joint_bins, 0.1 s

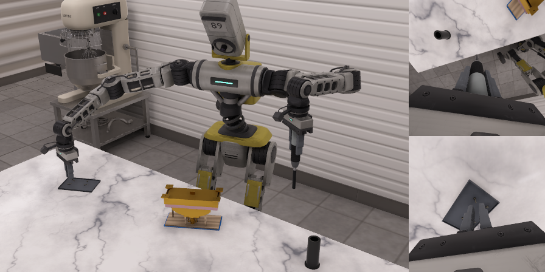R joints 69 63 -89 53 -87 70 18, 455 -548 45, 0 0 -100, -47 -88 0, 12. L joints 128 65 -116 94 -74 98 -19, 430 379 322, 0 0 -100, -71 -71 0, 31. Torso joints 413. Base. Camera 1891 715 1031, -83 -38 -41, -41 91 -2

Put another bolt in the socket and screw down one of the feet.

125 125 128 124 129 125 126 28 128 128 128 128 128 128 128 48 128 128 128 128
